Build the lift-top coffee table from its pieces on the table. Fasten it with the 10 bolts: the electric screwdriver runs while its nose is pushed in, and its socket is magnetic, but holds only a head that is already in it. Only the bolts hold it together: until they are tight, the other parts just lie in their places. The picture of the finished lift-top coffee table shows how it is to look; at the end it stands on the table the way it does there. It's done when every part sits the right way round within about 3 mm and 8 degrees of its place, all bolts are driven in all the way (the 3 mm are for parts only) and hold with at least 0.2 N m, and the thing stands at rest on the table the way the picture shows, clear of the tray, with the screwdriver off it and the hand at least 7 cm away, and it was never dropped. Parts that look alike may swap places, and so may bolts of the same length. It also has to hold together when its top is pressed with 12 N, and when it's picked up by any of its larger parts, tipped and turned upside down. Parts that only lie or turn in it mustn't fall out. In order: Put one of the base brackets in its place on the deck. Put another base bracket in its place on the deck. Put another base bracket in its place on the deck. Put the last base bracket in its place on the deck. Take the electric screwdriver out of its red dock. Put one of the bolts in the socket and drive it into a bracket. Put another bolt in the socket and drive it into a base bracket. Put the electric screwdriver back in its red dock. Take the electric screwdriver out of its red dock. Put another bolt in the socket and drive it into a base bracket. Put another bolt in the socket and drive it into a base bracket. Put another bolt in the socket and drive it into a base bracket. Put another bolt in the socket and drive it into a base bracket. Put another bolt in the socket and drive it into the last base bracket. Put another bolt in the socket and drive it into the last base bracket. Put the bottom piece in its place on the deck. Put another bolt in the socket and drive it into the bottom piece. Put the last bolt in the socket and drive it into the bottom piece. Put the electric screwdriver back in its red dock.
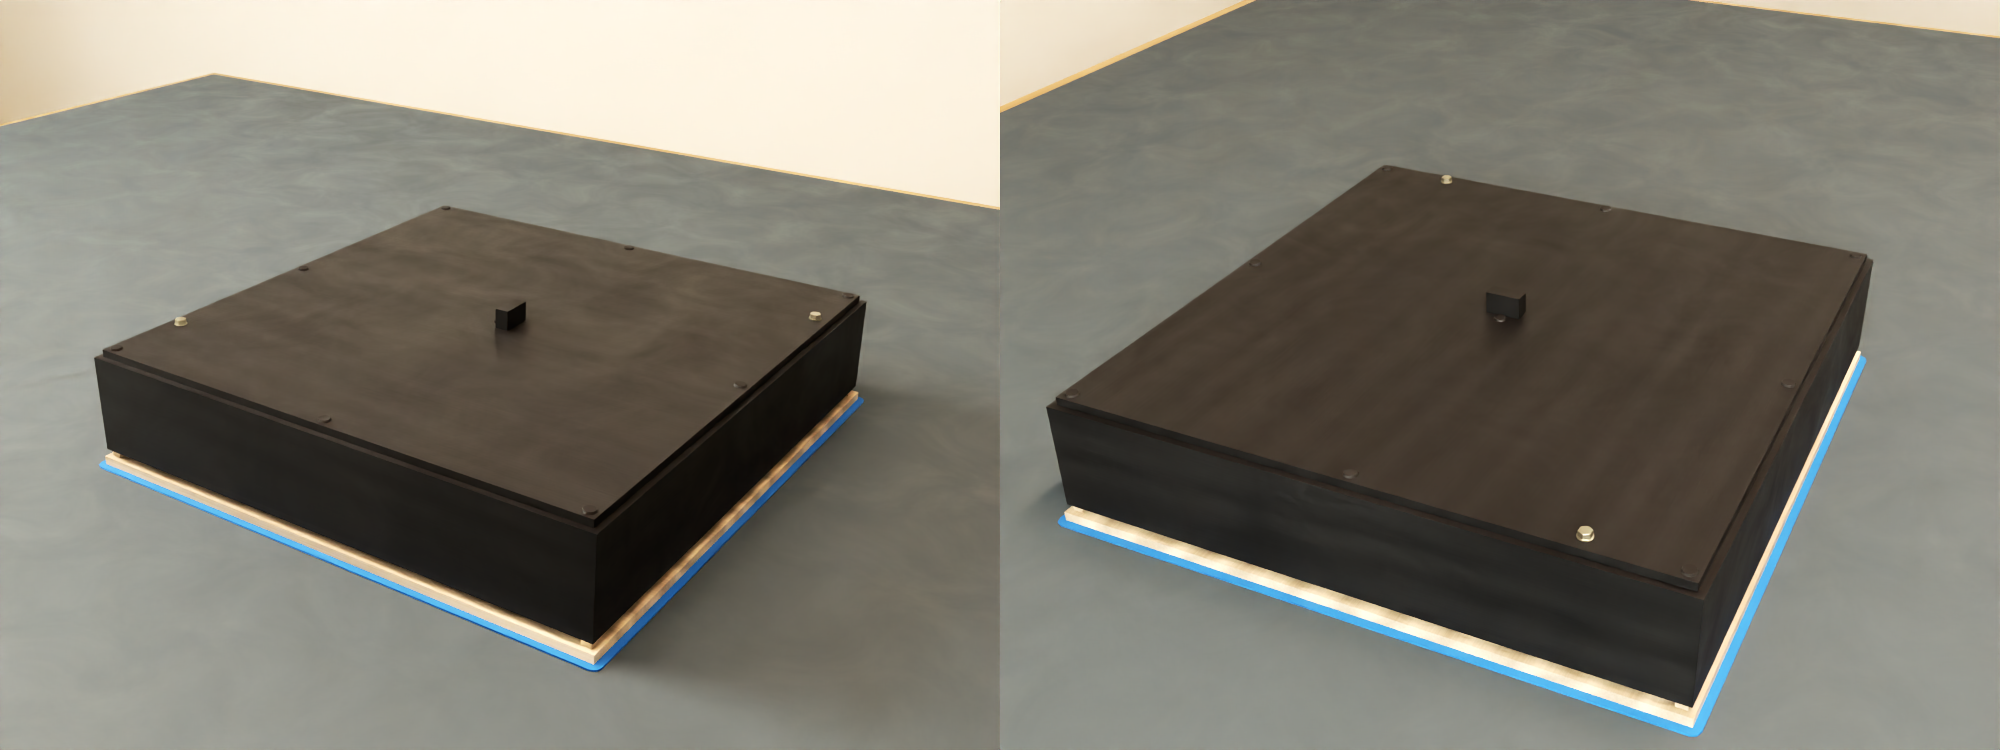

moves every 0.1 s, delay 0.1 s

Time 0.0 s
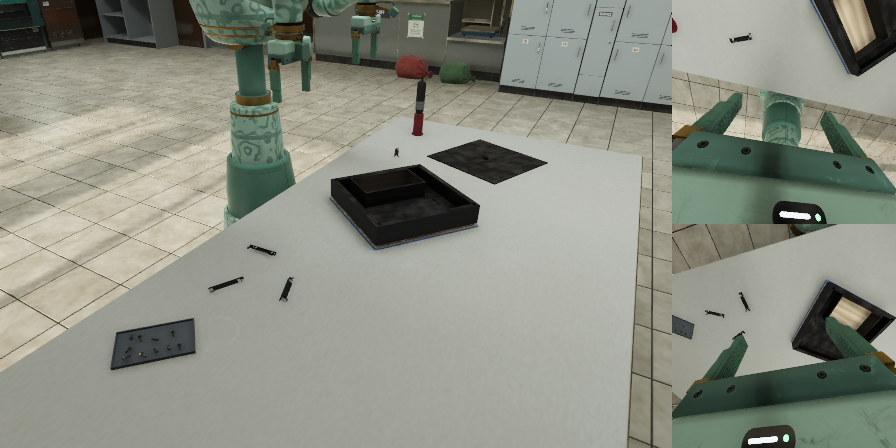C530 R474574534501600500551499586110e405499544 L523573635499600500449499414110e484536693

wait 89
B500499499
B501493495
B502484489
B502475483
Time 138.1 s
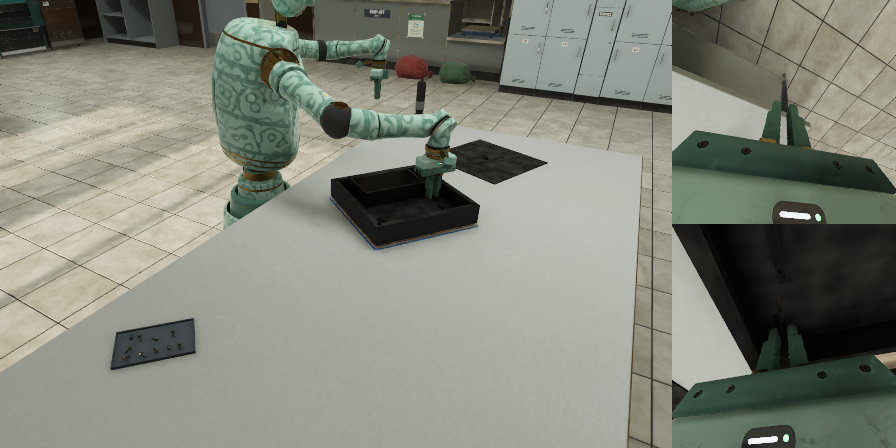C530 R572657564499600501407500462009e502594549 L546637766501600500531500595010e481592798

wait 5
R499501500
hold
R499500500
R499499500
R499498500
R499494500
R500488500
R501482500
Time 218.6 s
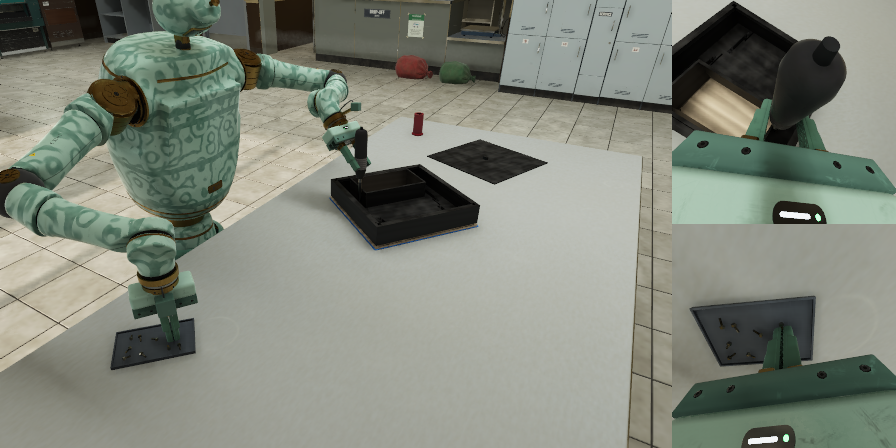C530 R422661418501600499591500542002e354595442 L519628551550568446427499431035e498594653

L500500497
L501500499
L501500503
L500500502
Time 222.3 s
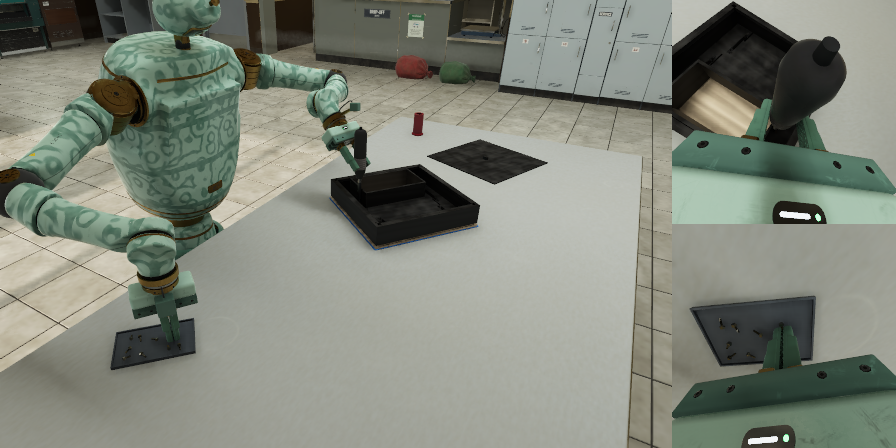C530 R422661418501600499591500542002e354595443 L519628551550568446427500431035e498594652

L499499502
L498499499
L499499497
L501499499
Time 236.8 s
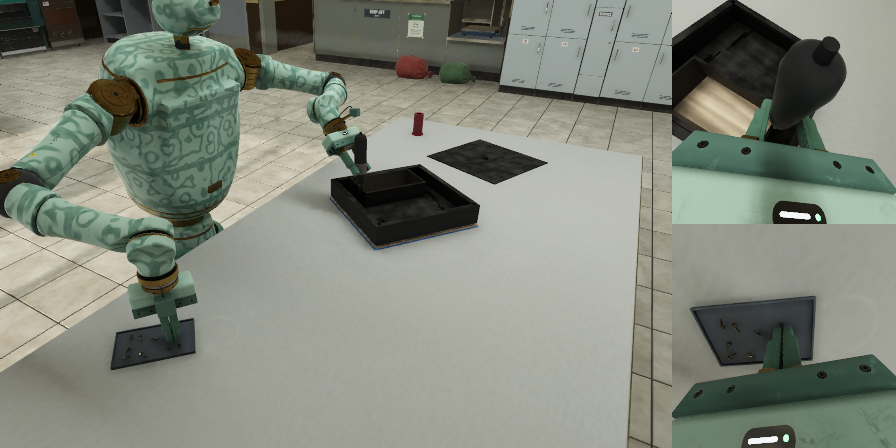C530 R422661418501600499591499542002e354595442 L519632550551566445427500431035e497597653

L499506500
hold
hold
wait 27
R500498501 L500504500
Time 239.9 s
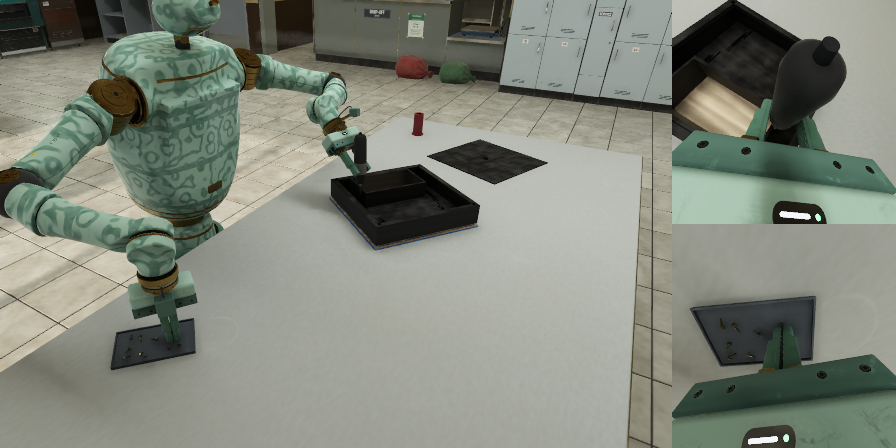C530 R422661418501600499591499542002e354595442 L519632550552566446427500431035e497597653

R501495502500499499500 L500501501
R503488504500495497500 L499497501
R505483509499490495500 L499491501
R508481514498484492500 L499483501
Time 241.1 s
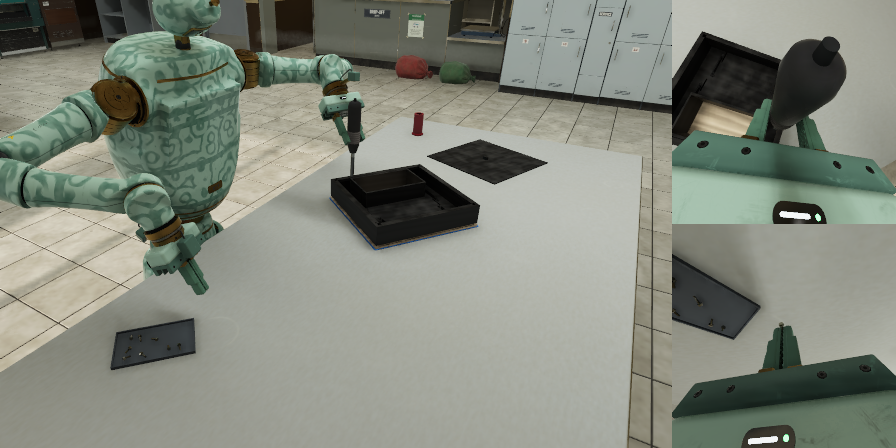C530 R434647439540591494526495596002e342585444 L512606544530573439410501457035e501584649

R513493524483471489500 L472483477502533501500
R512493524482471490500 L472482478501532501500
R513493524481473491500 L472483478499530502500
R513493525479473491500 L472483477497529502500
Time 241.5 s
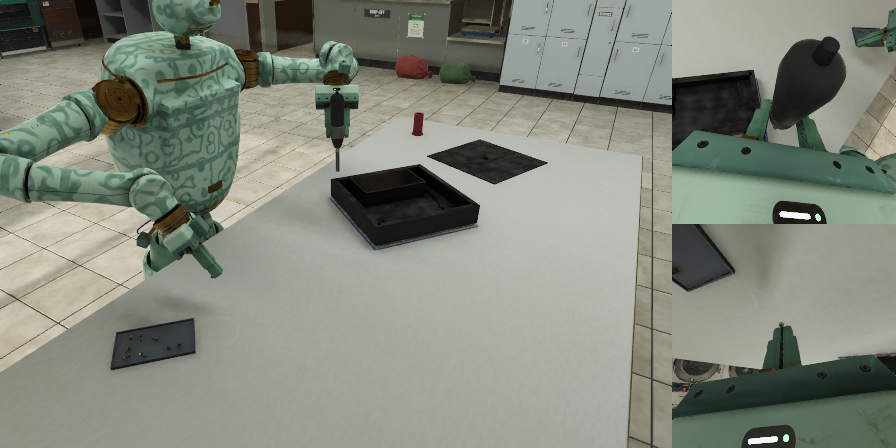C530 R440644450557582492484521596002e339583445 L500599534497575434400501505035e504582641

R513493525478473492500 L474483478496526502500
R513493525477473492500 L477485481495522502500
R513492524477474492500 L481487484494517502500
R512492525476474493500 L486490489495511502500
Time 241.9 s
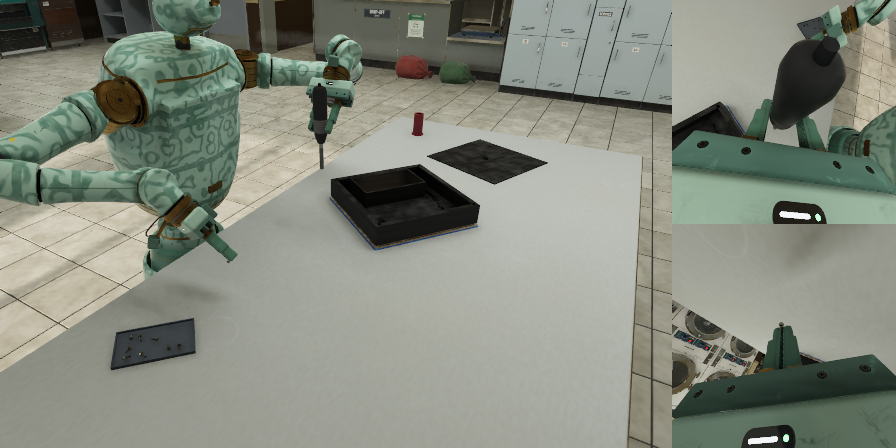C530 R446641461570571492453555569002e340586445 L489593525470571436409499542035e506582628

R512493526475474493500 L491493494497507501500
R513493526474474492500 L496497498
R513493526474474492500
R513493526474475493500 L500500500
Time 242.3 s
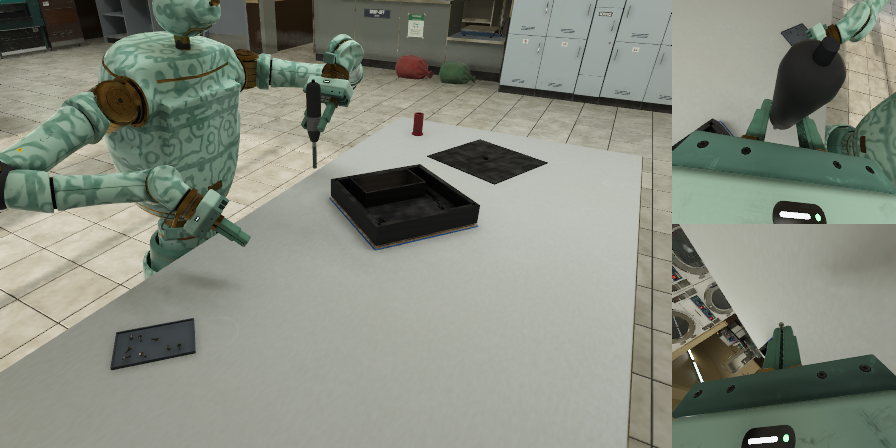C530 R451639471579561495442577527002e343592445 L486591522463568436413500550035e506584623

R513492526474475492500 L500500501499500500500
R512493526474476491500
R511493527474476491500 L499499501
R510492527473476490500
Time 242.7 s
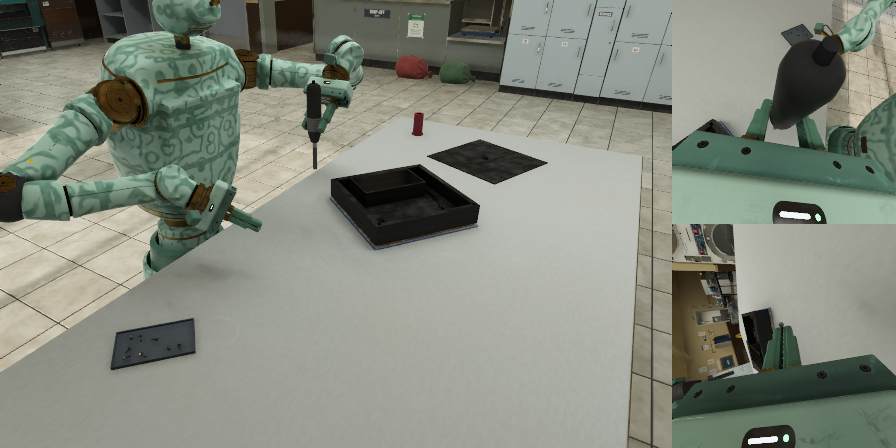C530 R458635484587550505455583466002e347598445 L486591522463567436413500550035e506584624

R510493528474477489500
R510493528474478488500
R510493528474478488500
R510492527475479487500
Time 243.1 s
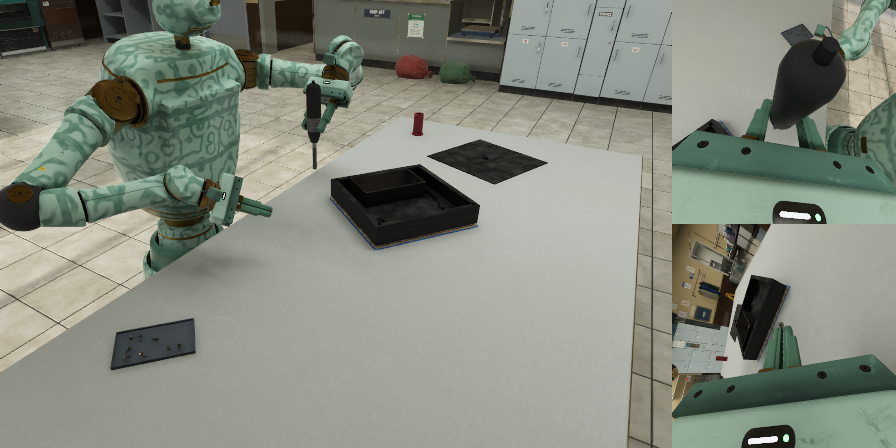C530 R462633496590539518487564424002e352603445 L486591522463567436413500550035e506584624

R510492527475480485500e518504499
R510493527476481484500
R511493527477482484500 L500499501
R513493526479485485500
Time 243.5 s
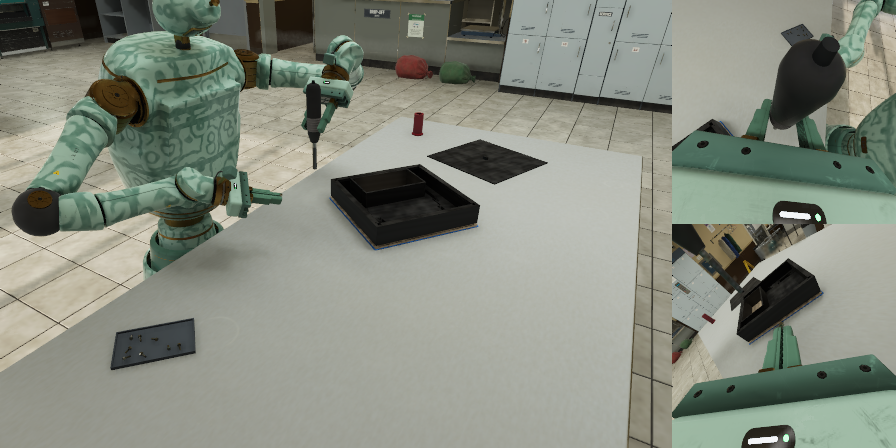C530 R467630508590528532524530408002e360606445 L486591522463567436413500550035e506584624

R516493524483488487500
R520493522489492490500
R523494518493495494500
R525495515
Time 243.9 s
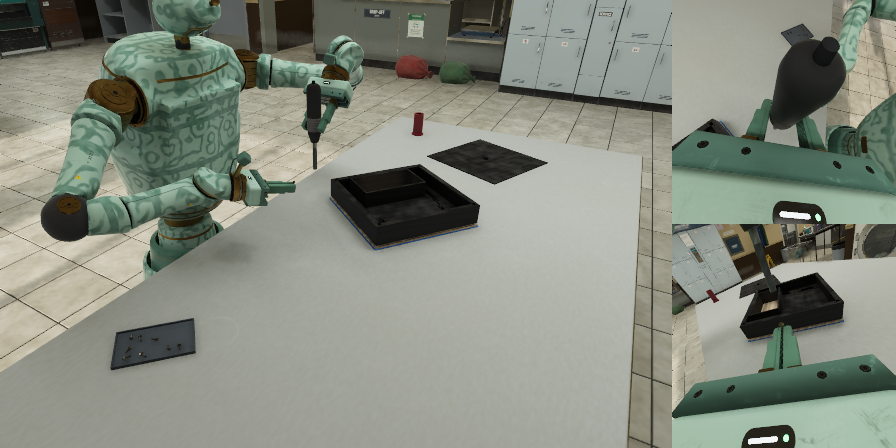C530 R475627518589520541542503409002e372609446 L486591522463567436413500550035e506584624

R524495513
R519496510500500500500
R514497507
R508498504
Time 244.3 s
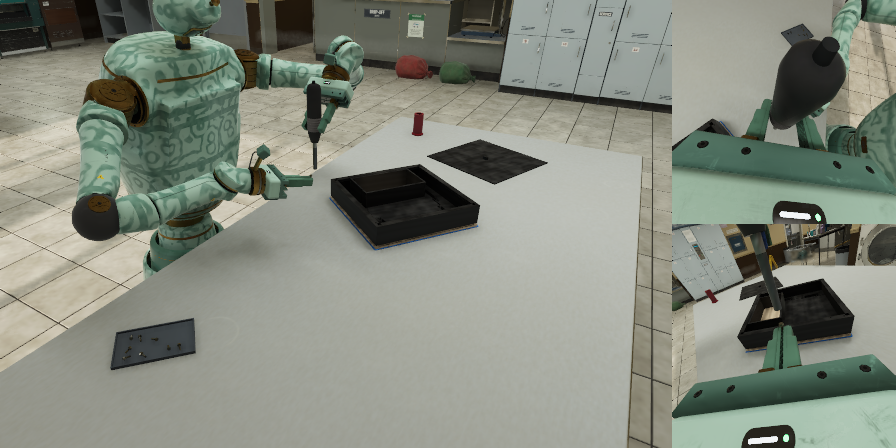C530 R485625523588520542543501410002e385611448 L486591522463567436413500550035e506584624

R504499502
hold
hold
hold
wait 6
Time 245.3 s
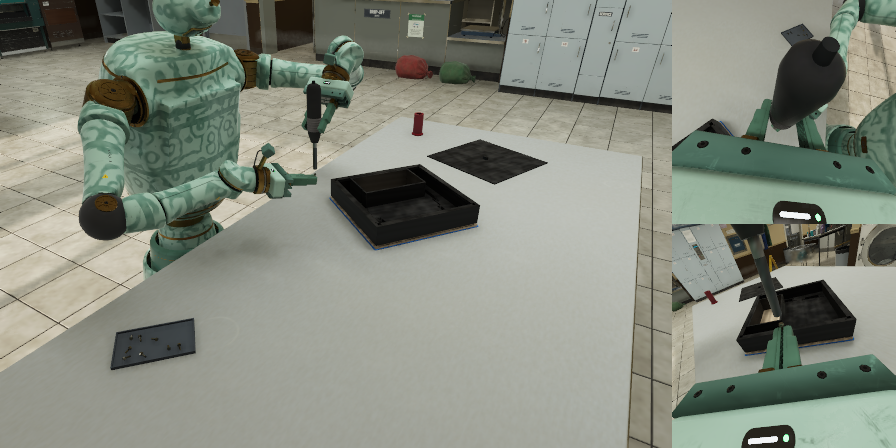C530 R487625524588520542543501410002e388611449 L486591522463567436413500550035e506584624

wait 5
L499501500
L499505499
L499506499
L499504500
L499502500
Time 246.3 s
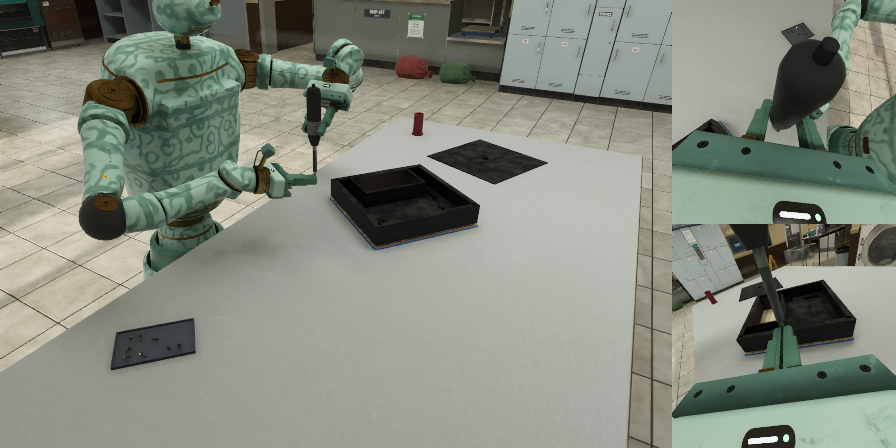C530 R487625524588520542543501410002e388611449 L486594522463567436413500550035e506586624

L499501500
hold
L500500502
R500498501
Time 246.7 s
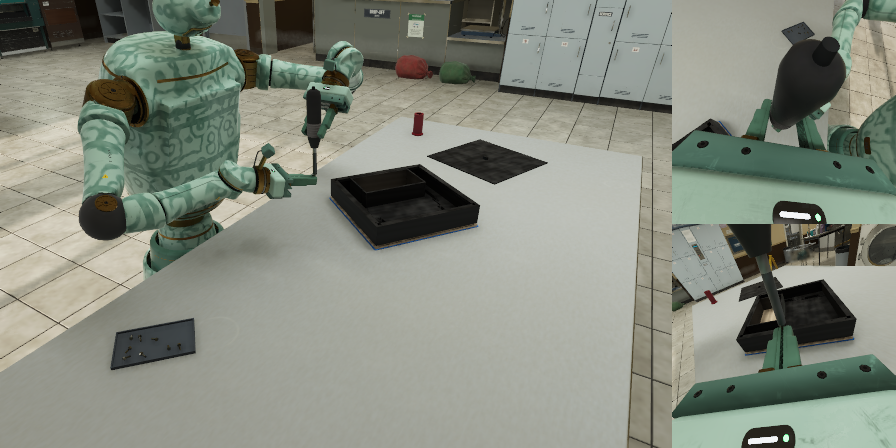C530 R487625524588520542543501410002e388611449 L486595521463567436413500550035e506586624

L498500501
L498500500
L499500499
L501500499500494500500
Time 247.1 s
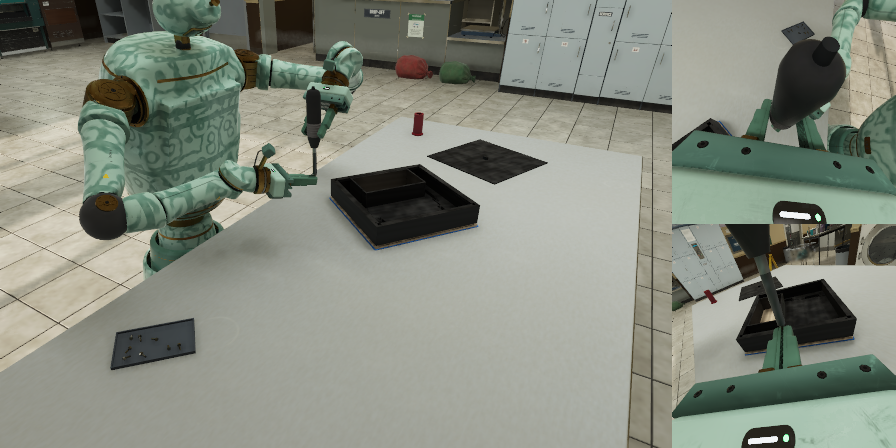C530 R487625524588520542543501410002e388610449 L486595522463567436413500550035e506586624

L501500500500486500500
L500500501500482500500
L500500500500481500500
R499498500 L501500499500481500500
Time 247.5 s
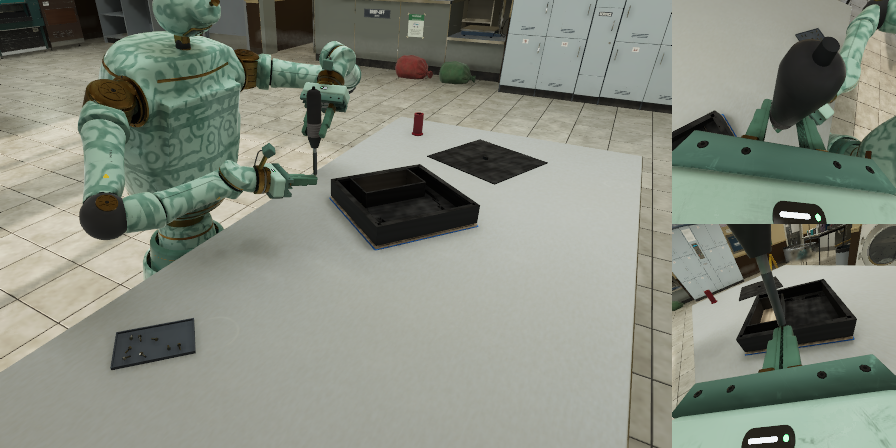C530 R487625524588520542543501410002e388610449 L486595521475567430406500534035e506585627

L502500500500482500500
L501500501500482500500
L500500501500482500500
L500500500500481500500
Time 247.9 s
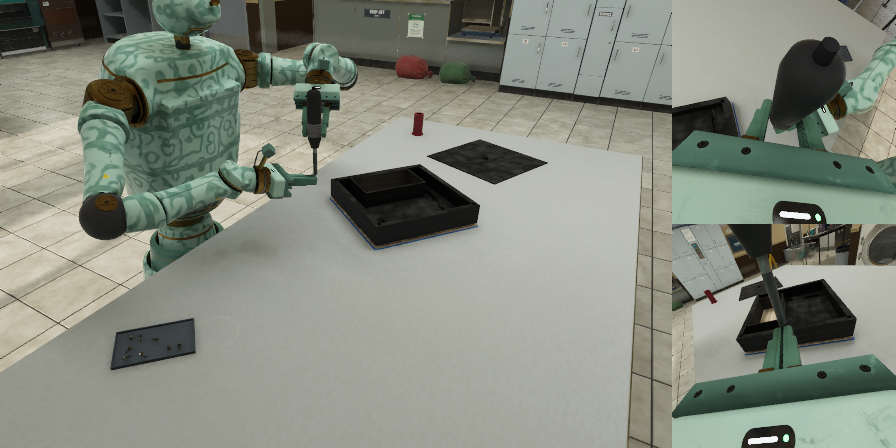C530 R487625524588520542543501410002e388610449 L487595521496567426400500506035e506581629

L501499499500481501500
L501500500500482501500
L501500501500482500500
L501500502500481500500
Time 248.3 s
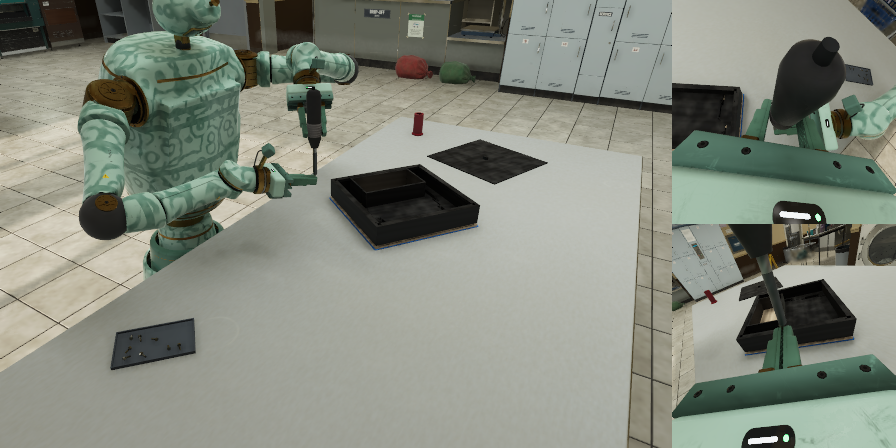C530 R487625524588520542543501410002e388611449 L488595521517567428403499477035e506576625

L499500501501481500500
L500500500501481500500
L501500499500482500500
L501500501500482500500
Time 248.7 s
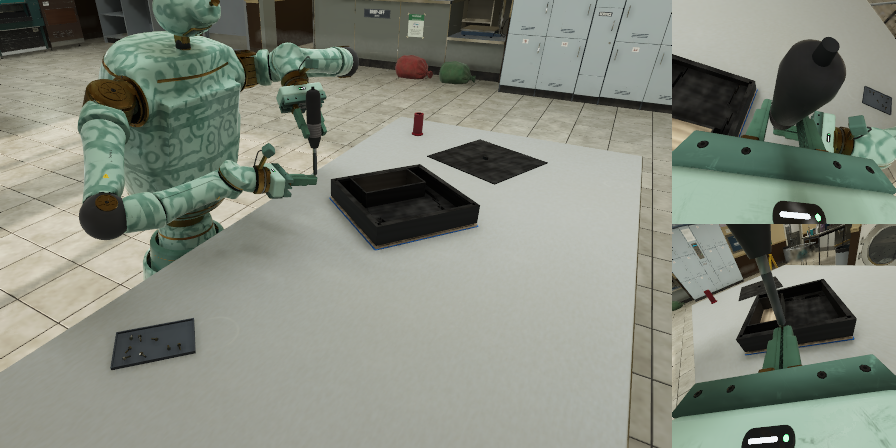C530 R487625524588520542543501410002e388610449 L489595521537567436414500450035e506569617

L500500502500481500500
L500499501500487501500
L499499500500495501500
L499499500
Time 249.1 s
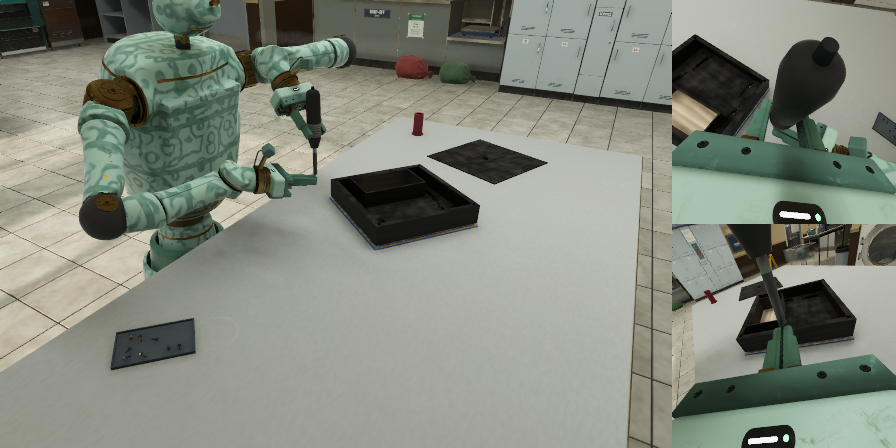C530 R487625524588520542543501410002e388610449 L489595522552567447429500430035e504561609

L499499500
L499499500500500500500
hold
hold
hold
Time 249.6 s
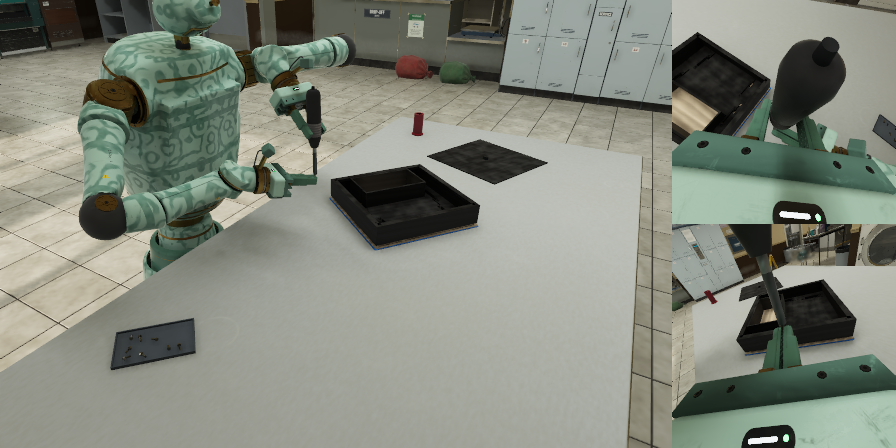C530 R487625524588520542543501410002e388610449 L489594522552568448429500429035e503560609

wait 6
L499499501
L500497501
L500496502
L500497501
L499499500
L500500501
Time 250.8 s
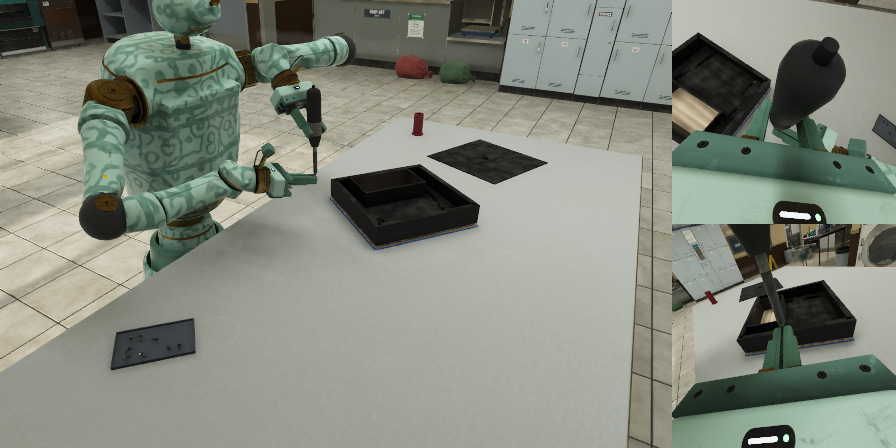C530 R487625524588520542543501410002e388611449 L489594522552568448429500429035e503560609

hold
L499499502
L497499501
L498499499
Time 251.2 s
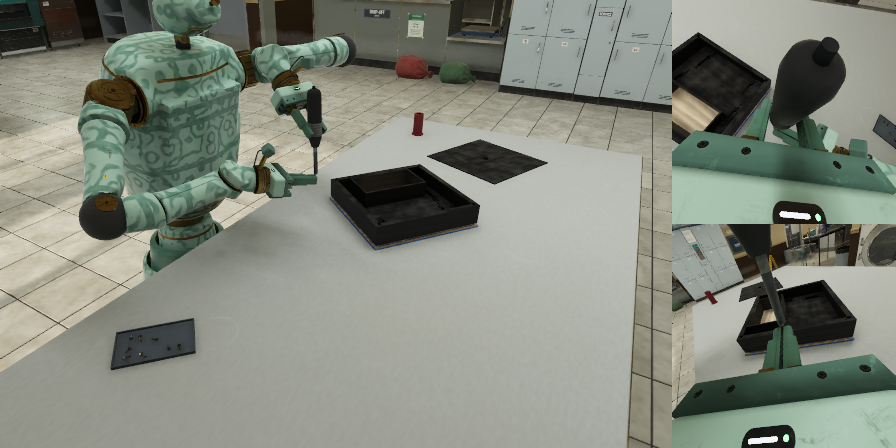C530 R487625524588520542543501410002e388611449 L490594522552568448429500429035e504560609

L500499499500502500500
L500498500500509500500
L499498501499516499500
L498499500499518499500
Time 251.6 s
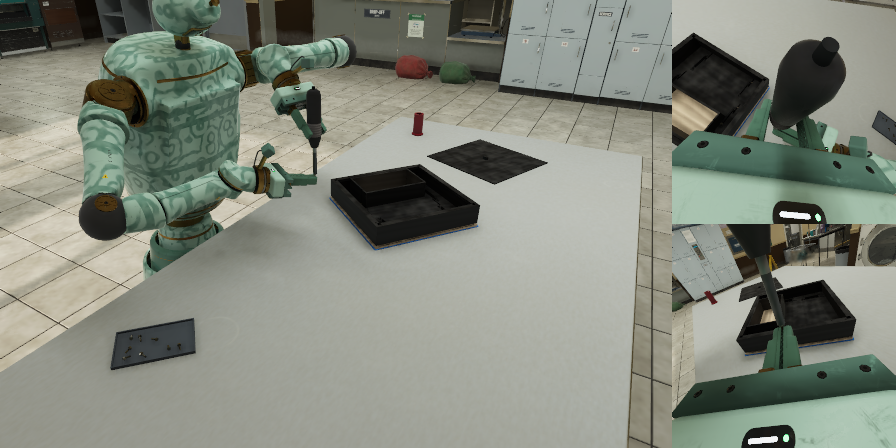C530 R487625524588520542543501410002e388611449 L489594522548568445425500434035e504562611

L497499499500519500500
L498499499500519500500
L499499500499519500500
L498498501499518500500
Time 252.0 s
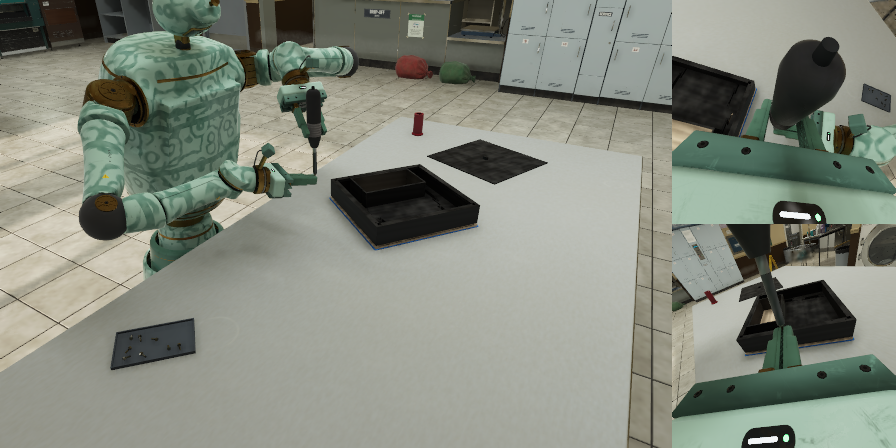C530 R487625524588520542543501410002e388611449 L488594521531568434409500458035e506571620

L497498501499518500500
L497499499500519500500
L498499499500519500500
L498499500499519500500
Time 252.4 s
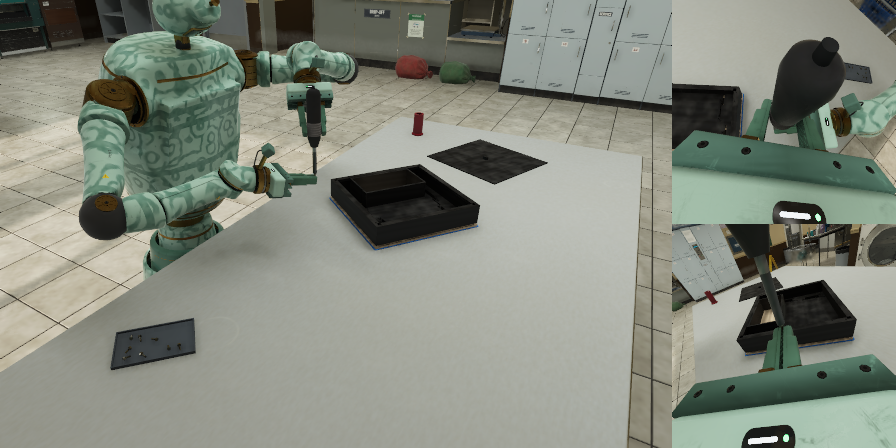C530 R487625524588520542543501410002e388611449 L487594521511568427401500485035e506577626

L498499501499519500500
L497499501500519499500
L497498501500519499500
L498499500500518500500
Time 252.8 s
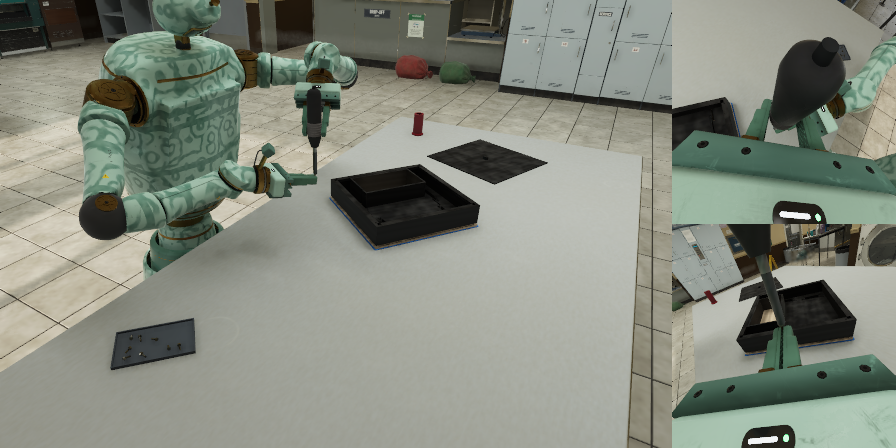C530 R487625524588520542543501410002e388611449 L487594521489567427401500515035e506582629

L499498500500518500500
L498499502499519500500
L497499502499517500500
L498498501500510500500
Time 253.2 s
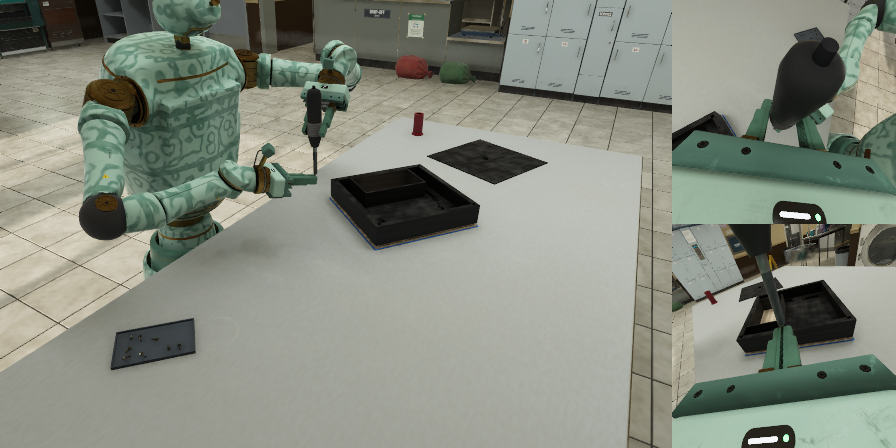C530 R487625524588520542543501410002e388611449 L486594521469567433409500542035e506584626

L498497500
L499497500
hold
hold
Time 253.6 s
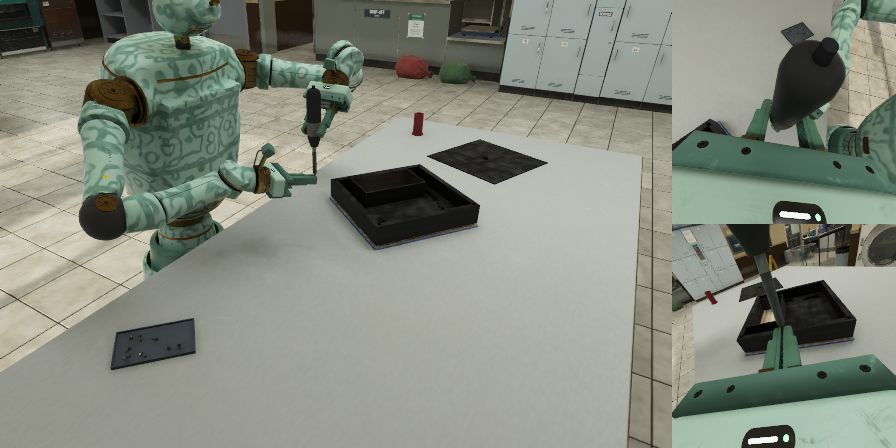C530 R487625524588520542543501410002e388611449 L486594522463567436413500550035e506585624

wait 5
L499497501
hold
L500497500
L500498500
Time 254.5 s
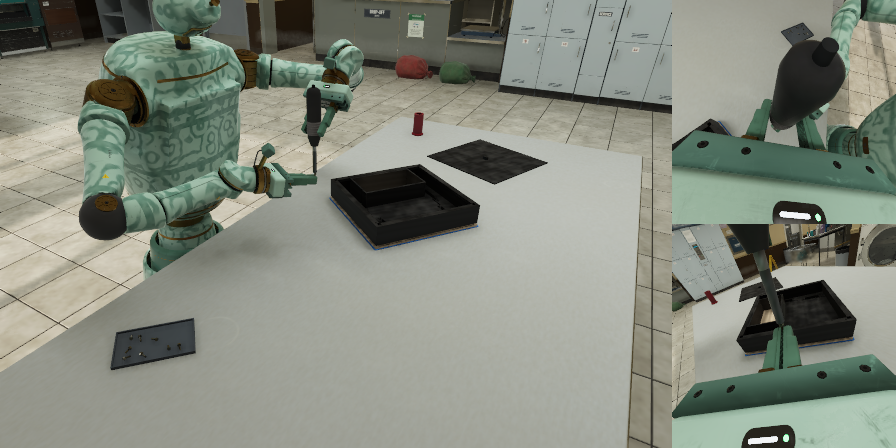C530 R487625524588520542543501410002e388611449 L486593522463567436413500550035e506584624

hold
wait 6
L499497501
L499496501
L499495501
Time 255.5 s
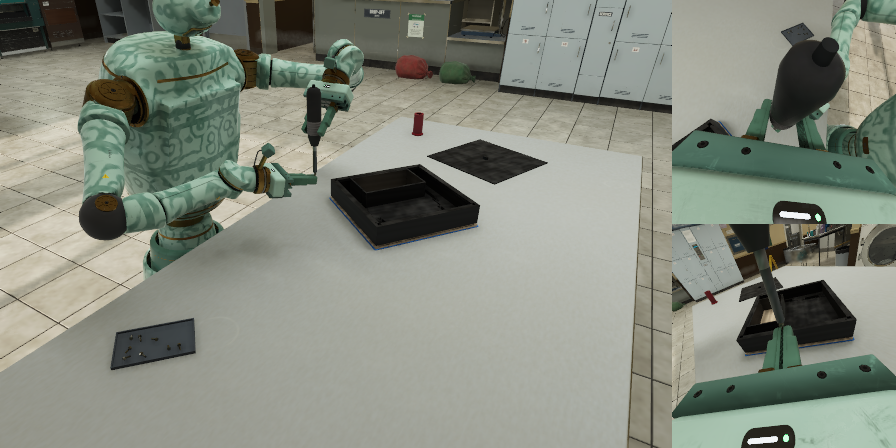C530 R487625524588520542543501410002e388611449 L486593521463567436413500550035e506584624

L499495500
L499496500
L499497501
hold
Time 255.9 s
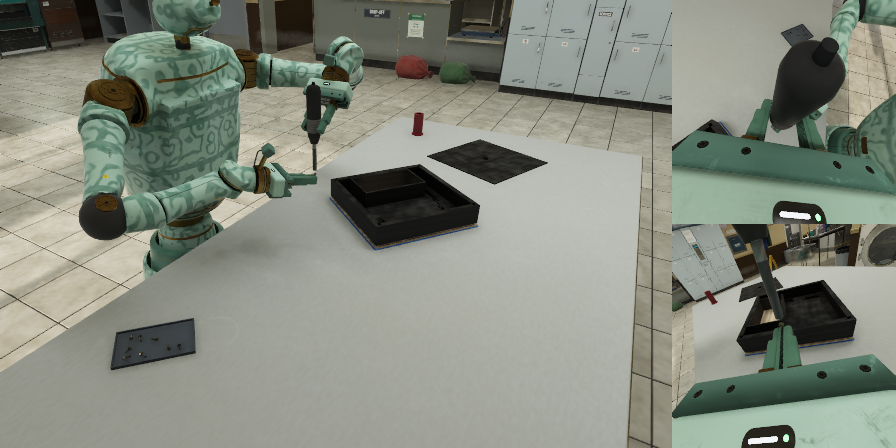C530 R487625524588520542543501410002e388611449 L486592521463567436413500550035e506583624

hold
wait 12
L500499500
L500501501
L500503501
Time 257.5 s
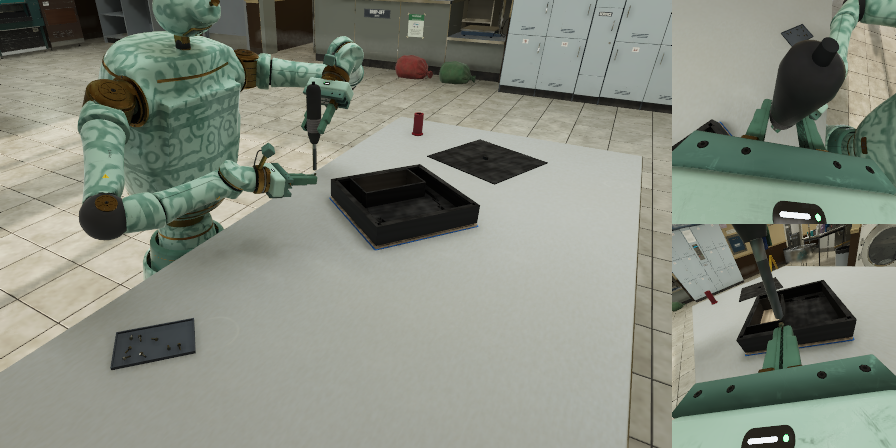C530 R487625524588520542543501410002e388611449 L486592521463567436413500550035e506583624

L500503501
L500502501
L499501500
L499500500
